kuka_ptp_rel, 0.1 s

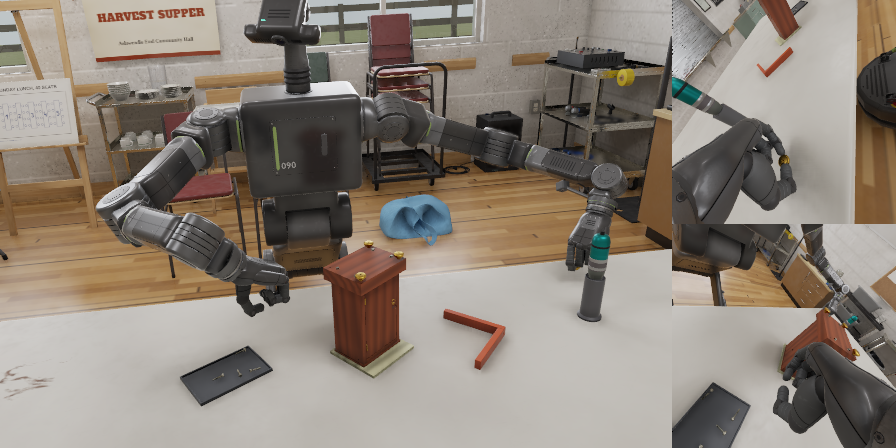R joints 76 29 -66 70 111 -93 -81, 495 -112 131, -4 6 -100, -52 85 7, 1, tips 18 35 105, 19 59 107, 7 43 73, -10 40 65, -21 39 58. L joints -22 67 32 67 107 -81 -87, 293 621 21, 0 1 -100, -65 76 1, 6, tips 18 -32 106, 18 -61 107, 7 -45 63, -10 -43 56, -22 -42 51. Torso joints 248. Base. Camera 1331 -71 654, -91 10 -40, 13 99 -5

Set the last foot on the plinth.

R: PTP_REL {A1 -0.97, A2 -0.53, A3 -0.13, A4 -3.98, A5 -0.91, A6 -0.36, A7 -3.95}
R: GRIP(4.4)
L: PTP_REL {A1 0.04, A2 0.01, A3 -0.05, A4 -0.04, A5 0.01, A6 0.00, A7 -0.02}
L: GRIP(0.0)
